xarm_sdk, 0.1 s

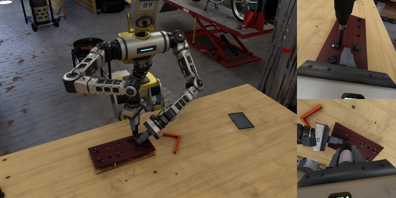R 449 -214 954, 1 4 -100, 62 -78 -3, 34. L 420 -184 818, 4 -85 -53, -100 -4 -1, 0. Base. Camera 1428 -606 1794, -76 36 -55, 42 91 0
right.set_servo_cartesian([449.2, -214.0, 953.5, -178.3, -1.9, 38.2])
right.set_gripper_position(263)
left.set_servo_cartesian([419.7, -184.0, 817.5, -178.9, -58.2, -88.7])
left.set_gripper_position(0)
base.move(0.0, 0.0, 0.0)

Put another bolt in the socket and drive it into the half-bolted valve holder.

right.set_servo_cartesian([445.1, -210.3, 964.6, -180.3, -1.5, 35.8])
right.set_gripper_position(0)
left.set_servo_cartesian([413.9, -178.7, 793.1, -180.1, -54.7, -87.9])
left.set_gripper_position(3)
base.move(0.2, 0.0, 0.0)
